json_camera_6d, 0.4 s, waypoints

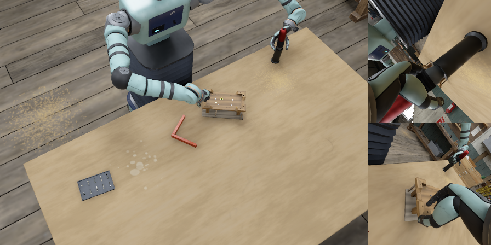R 87 -94 1669, 0 52 85, 71 -60 37, 15, tips 12 20 105, 13 59 105, 5 36 62. L 500 -385 1827, 4 98 -20, 98 -7 -16, 46, tips 13 -10 104, 18 -68 105, 4 -69 105. Base. Camera 1492, 0 -52 -86
{"right": {"position": [0.087, -0.094, 1.669], "rotation": [-0.707, -0.601, 0.372, 0.707, -0.603, 0.370], "gripper": 0.015, "thumb": [0.012, 0.020, 0.105], "index": [0.013, 0.059, 0.105], "middle": [0.005, 0.036, 0.062]}, "left": {"position": [0.500, -0.385, 1.827], "rotation": [0.170, 0.190, 0.967, 0.985, -0.068, -0.160], "gripper": 0.046, "thumb": [0.013, -0.010, 0.104], "index": [0.018, -0.068, 0.105], "middle": [0.004, -0.069, 0.105]}, "base": [0.000, 0.000, 0.000]}

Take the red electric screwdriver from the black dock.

{"right": {"position": [0.087, -0.095, 1.669], "rotation": [-0.707, -0.601, 0.372, 0.707, -0.603, 0.370], "gripper": 0.014, "thumb": [0.012, 0.020, 0.105], "index": [0.013, 0.060, 0.106], "middle": [0.005, 0.037, 0.061]}, "left": {"position": [0.500, -0.385, 1.826], "rotation": [0.170, 0.190, 0.967, 0.985, -0.068, -0.160], "gripper": 0.032, "thumb": [0.013, -0.016, 0.104], "index": [0.018, -0.060, 0.105], "middle": [0.004, -0.061, 0.105]}, "base": [0.000, 0.000, 0.000]}
